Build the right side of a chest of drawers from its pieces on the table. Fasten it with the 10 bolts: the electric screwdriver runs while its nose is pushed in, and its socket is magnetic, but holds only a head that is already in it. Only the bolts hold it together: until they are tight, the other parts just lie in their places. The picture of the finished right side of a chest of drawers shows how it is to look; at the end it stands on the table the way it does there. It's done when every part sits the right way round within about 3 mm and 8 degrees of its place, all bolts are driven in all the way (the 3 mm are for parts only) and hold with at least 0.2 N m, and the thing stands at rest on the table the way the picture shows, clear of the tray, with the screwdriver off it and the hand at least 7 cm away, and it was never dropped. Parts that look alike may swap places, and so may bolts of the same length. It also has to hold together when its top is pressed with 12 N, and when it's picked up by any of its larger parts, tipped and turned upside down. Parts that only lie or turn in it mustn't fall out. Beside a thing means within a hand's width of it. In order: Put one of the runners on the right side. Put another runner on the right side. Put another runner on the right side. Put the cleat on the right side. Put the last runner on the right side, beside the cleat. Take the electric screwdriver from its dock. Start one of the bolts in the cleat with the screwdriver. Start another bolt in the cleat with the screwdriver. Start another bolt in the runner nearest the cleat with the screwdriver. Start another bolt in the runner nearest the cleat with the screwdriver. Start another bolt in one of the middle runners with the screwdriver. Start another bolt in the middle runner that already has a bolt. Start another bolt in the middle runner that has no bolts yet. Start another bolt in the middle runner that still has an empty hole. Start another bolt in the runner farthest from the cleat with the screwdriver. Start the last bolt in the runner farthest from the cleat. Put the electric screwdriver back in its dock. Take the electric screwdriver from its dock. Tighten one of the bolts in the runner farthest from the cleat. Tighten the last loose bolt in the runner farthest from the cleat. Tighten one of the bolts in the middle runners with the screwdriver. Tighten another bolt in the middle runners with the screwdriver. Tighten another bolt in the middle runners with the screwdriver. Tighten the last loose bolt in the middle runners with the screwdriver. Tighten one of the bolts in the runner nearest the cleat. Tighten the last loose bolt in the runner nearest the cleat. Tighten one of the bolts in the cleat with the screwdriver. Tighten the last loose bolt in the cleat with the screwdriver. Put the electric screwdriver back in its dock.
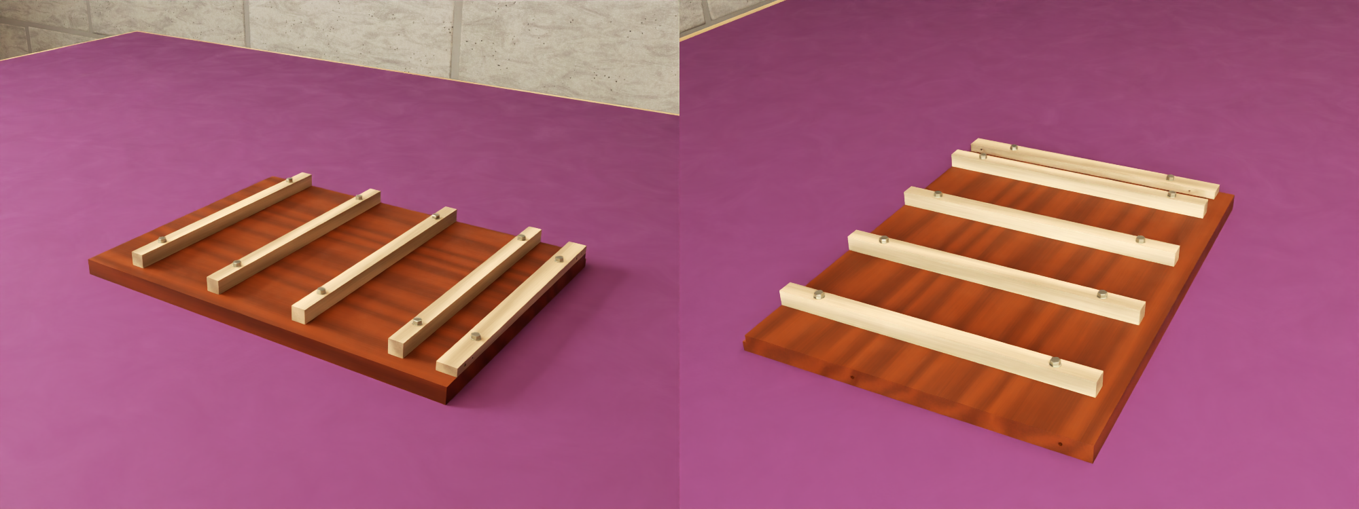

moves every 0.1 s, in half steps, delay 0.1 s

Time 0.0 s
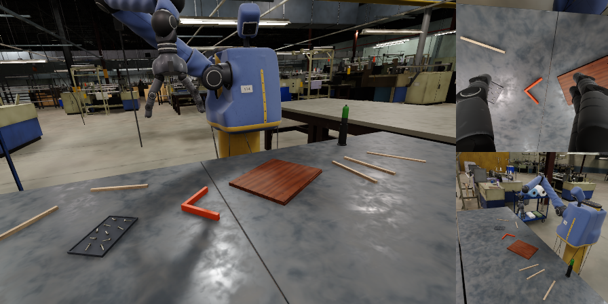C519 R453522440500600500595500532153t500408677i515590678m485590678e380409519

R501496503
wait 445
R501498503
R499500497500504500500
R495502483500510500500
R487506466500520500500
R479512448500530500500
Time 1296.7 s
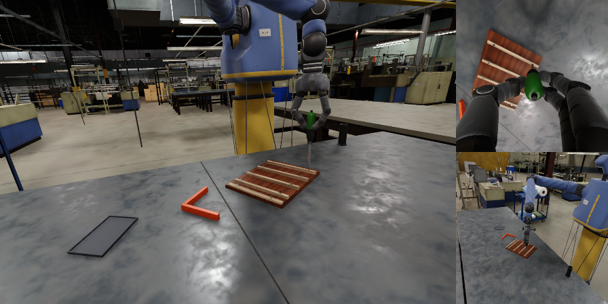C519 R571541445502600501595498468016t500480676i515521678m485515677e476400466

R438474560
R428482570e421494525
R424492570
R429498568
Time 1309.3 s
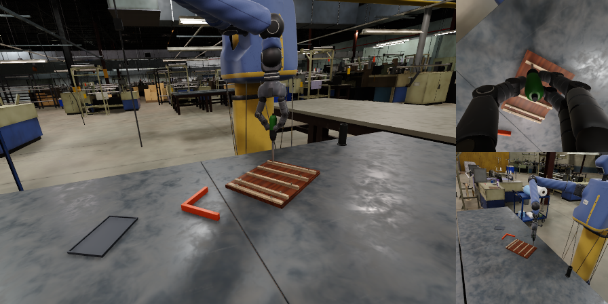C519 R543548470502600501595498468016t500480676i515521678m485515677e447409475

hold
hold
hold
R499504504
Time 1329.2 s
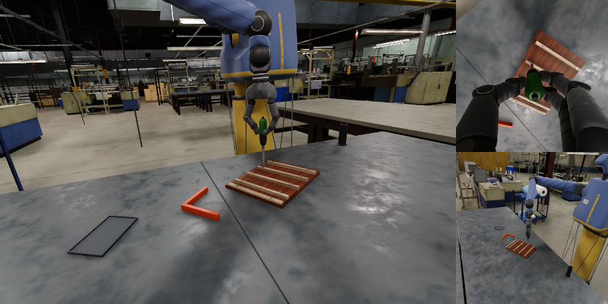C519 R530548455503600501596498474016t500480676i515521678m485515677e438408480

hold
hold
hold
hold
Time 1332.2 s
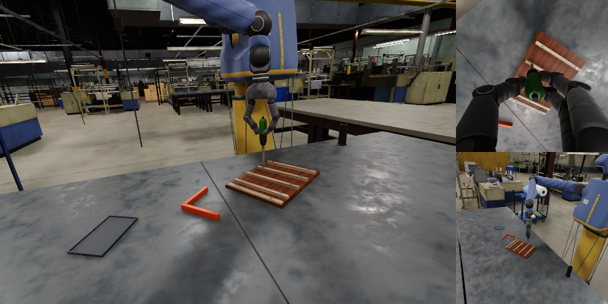C519 R531548455503600501596498474016t500480676i515521678m485515677e438408480

hold
hold
hold
hold
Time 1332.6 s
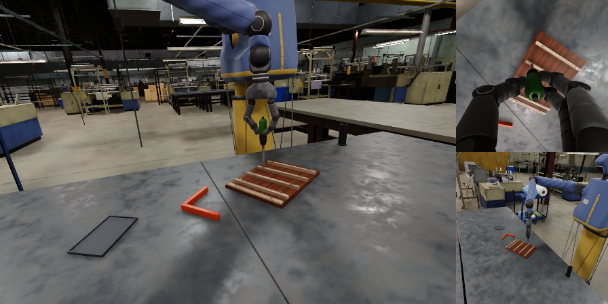C519 R531548455503600501596498474016t500480676i515521678m485515677e438408480

hold
hold
hold
hold
R499502504500492500500
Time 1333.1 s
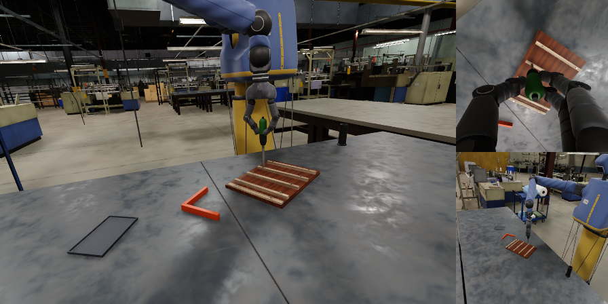C519 R530548455503600501596498474016t500480676i515521678m485515677e438408480

R499500502500484500500e490522505
R501498503500484500500
R499498502
R501492503497502501500
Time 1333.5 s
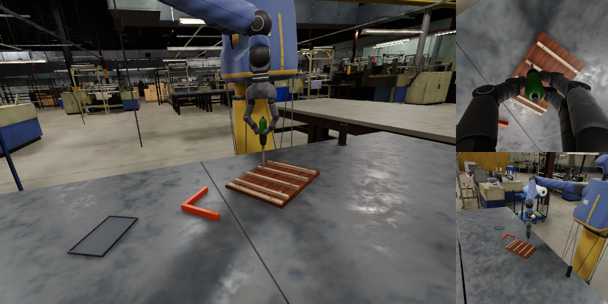C519 R530548455503600502598497482016t500480676i515521678m485515677e436410481

R501492503499508502500
R503490503500506500500
hold
hold
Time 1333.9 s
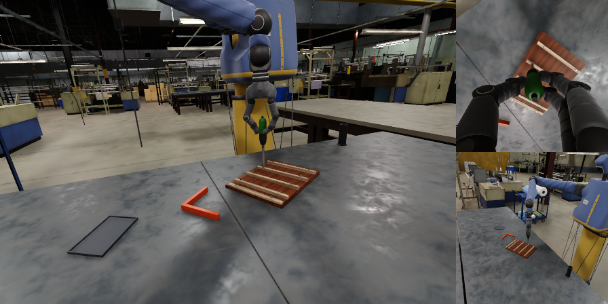C519 R530547455502600501598498479016t500480676i515521678m485515677e436410481

hold
hold
hold
hold
hold
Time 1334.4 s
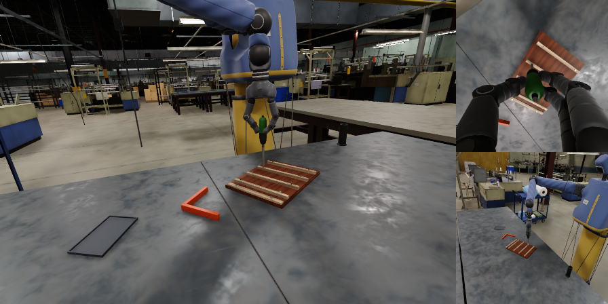C519 R530547455503600501598498479016t500480676i515521678m485515677e436410481

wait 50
R501494503
R501492503
R501488503
R501486503
R501484503
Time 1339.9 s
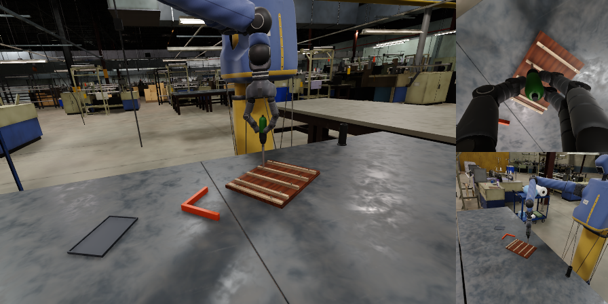C519 R530546455503600501598498479016t500480676i515521678m485515677e436410481

R504480501
R512474496
R528468482
R546466468
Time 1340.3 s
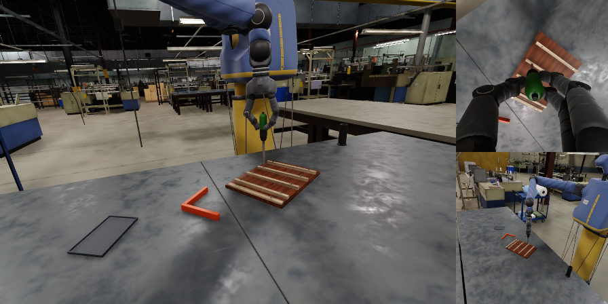C519 R532542454503600501598498479016t500480676i515521678m485515677e437408480

R565470449
R576478438
R579488435e584498462
R577498439
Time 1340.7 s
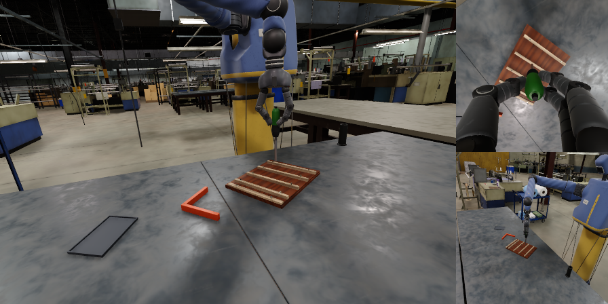C519 R545537443503600502598498479016t500480676i515521678m485515677e452406473

R568508446
R555516454e566516475
R540520466
R528518476
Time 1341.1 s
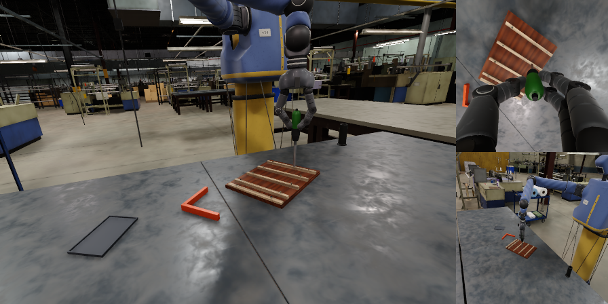C519 R558540432502600502598498479016t500480676i515521678m485515677e467408468

R514518490
R505510498
hold
hold
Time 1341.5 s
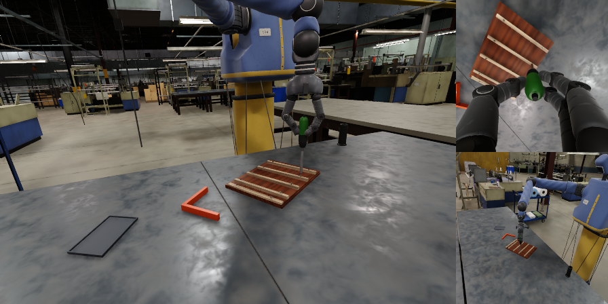C519 R561544429502600502598498479016t500480676i515521678m485515677e469410467

R501496503
hold
hold
hold
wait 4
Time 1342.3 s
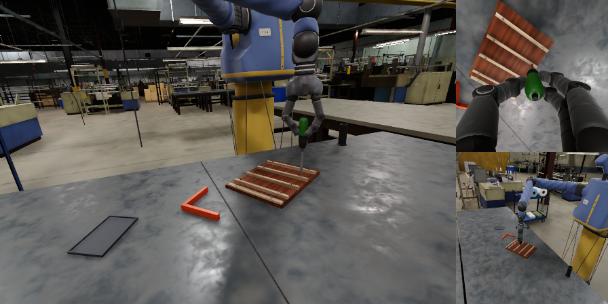C519 R561544429503600501598498479016t500480676i515521678m485515677e469410467

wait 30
R501496503
R499502502
R497506501
R497504501
R499502502
R501502503
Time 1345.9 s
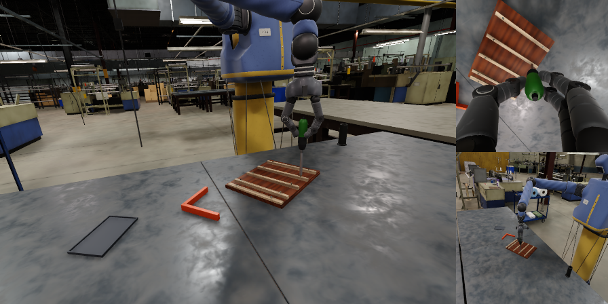C519 R560546429503600501598498479016t500480676i515521678m485515677e469411467

R501502504
R501504504
R501508504
R501508503
